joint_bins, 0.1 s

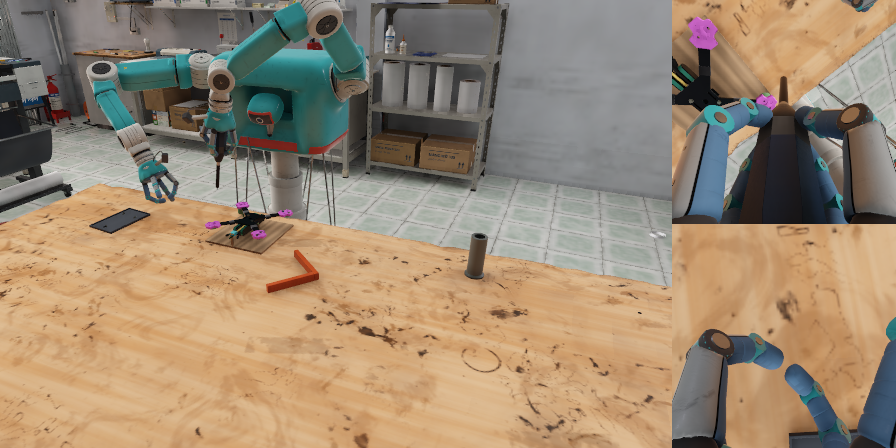R joints 69 68 -91 114 -87 32 -75, 415 -183 67, 11 55 -83, 63 -69 -37, 7, tips 0 -10 111, 96 0 109, 0 11 112, -92 0 112. L joints 129 33 -117 101 -33 46 -23, 383 1 238, -13 -25 -96, 18 -96 22, 27, tips 0 20 122, 20 0 122, 0 -20 122, -20 0 122. Torso joints 422. Base. Camera 1450 790 635, -83 -34 -44, -38 93 0

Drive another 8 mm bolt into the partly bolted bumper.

134 128 121 128 124 130 161 14 128 128 128 128 128 128 128 128 128 128 128 128 139 122 125 141 119 123 132 25 128 128 128 128 128 129 128 128 128 128 128 129 128 128 128 128
